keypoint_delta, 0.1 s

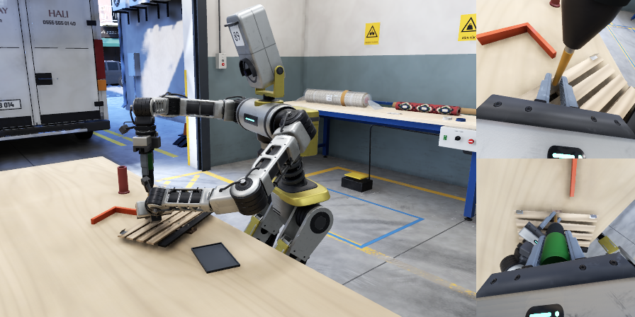R -303 352 1270, 0 100 0, 14 1 99, 37. L -303 511 1267, -32 55 77, 93 1 38, 18. Base. Camera 1306, 0 24 97, 100 1 0

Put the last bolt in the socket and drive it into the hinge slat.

R499507500507500537497500463 L500505500501502499501502499 B500500500
